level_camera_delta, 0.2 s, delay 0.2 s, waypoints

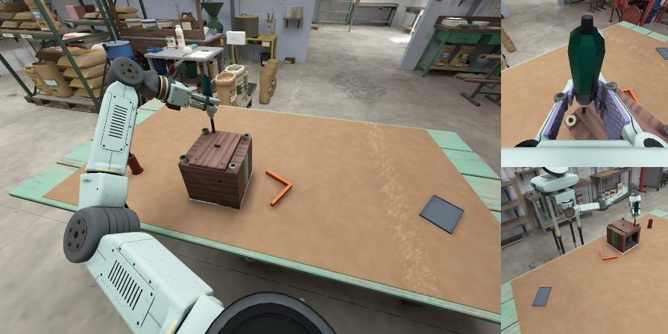R -136 278 616, 70 50 51, 59 0 -81, 29. Base. Head 14 43. Camera 595, 0 68 73, 100 0 0

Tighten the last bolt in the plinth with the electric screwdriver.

R500505501498500500471 B500501500 E499500
